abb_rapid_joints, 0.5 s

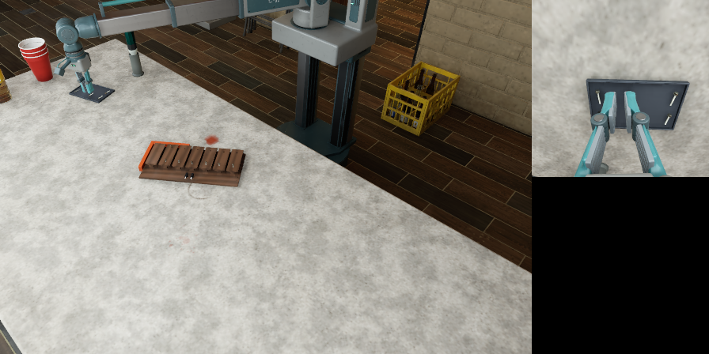R joints 24 89 236 236 0 -91 133, 893 -380 47, -3 1 -100, 38 -92 -2, 10. Torso joints 555. Base. Camera 1465 1122 936, -52 -51 -68, -70 72 0
MoveAbsJ [24.3,89.3,235.6,235.6,0.0,-91.0,133.4], vmax, fine, tool0;
g_MoveTo 10.3;
Set_torso [555.0];
Set_base [0.0,0.0,0.0];

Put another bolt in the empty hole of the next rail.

MoveAbsJ [24.4,88.5,240.6,240.6,-2.2,-91.1,133.4], vmax, fine, tool0;
